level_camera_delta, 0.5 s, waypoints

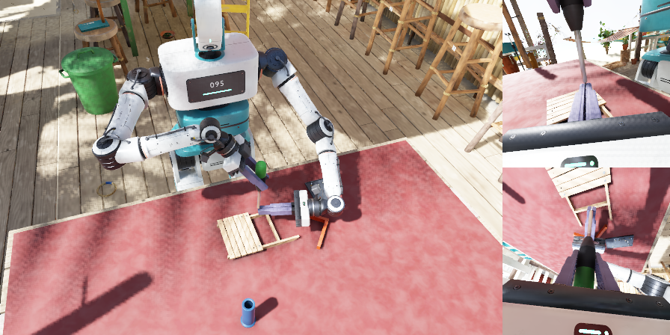R 54 930 835, 63 77 -8, 12 0 99, 35. L 52 1084 836, -99 14 3, 3 0 100, 2. Base. Camera 1186, 1 72 69, 100 -1 0

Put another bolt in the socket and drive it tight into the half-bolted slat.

R497500500500500500465 L500500500500500500512 B500500500
